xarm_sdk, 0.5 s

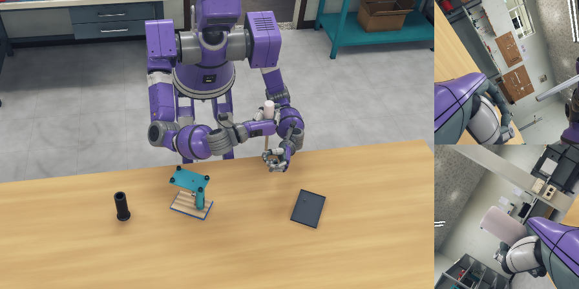R 440 147 390, -80 59 14, 60 80 5, 0, tips 35 63 103, 20 37 69, 5 36 69, -9 32 63. L 478 121 167, 20 -96 18, -98 -20 -2, 0, tips 19 -41 106, 20 -53 107, 7 -45 63, -10 -43 56. Base. Camera 1502 -246 1362, -68 13 -72, 17 99 3
right.set_servo_cartesian([439.6, 147.3, 389.7, 19.8, -81.6, -56.4])
right.set_gripper_position(0)
right.move_thumb(35.1, 63.1, 103.1)
right.move_index(20.0, 36.7, 69.3)
right.move_middle(5.4, 35.8, 68.6)
right.move_ring(-9.3, 32.4, 63.1)
left.set_servo_cartesian([477.8, 120.6, 166.7, -5.7, -79.5, 107.3])
left.set_gripper_position(0)
left.move_thumb(18.6, -40.9, 105.7)
left.move_index(19.7, -52.8, 107.2)
left.move_middle(6.7, -44.7, 63.1)
left.move_ring(-10.3, -43.5, 55.8)
base.move(0.0, 0.0, 0.0)

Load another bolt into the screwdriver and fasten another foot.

right.set_servo_cartesian([439.5, 147.0, 390.2, 20.8, -81.9, -57.4])
right.move_thumb(34.1, 65.5, 101.9)
right.move_index(21.1, 45.6, 56.3)
right.move_middle(5.5, 45.7, 57.6)
right.move_ring(-9.8, 41.2, 55.0)
left.set_servo_cartesian([475.2, 122.9, 192.8, 32.2, -81.4, 45.9])
left.move_thumb(19.9, -47.0, 101.6)
left.move_index(20.3, -47.6, 104.3)
left.move_middle(6.7, -45.2, 63.6)
left.move_ring(-10.2, -43.5, 55.7)
base.move(0.1, -0.2, 0.0)
